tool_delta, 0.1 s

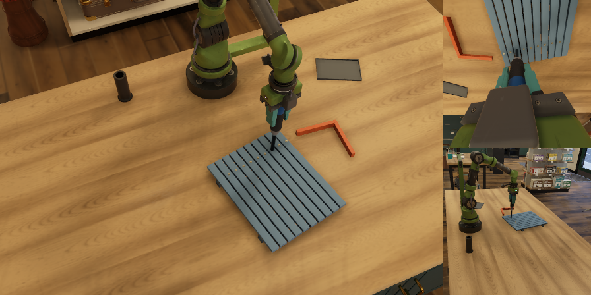R 143 993 796, -1 100 -1, -84 -1 -54, 32. Camera 1171, 0 82 57, 100 1 0

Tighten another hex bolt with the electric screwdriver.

R500500504500501500468
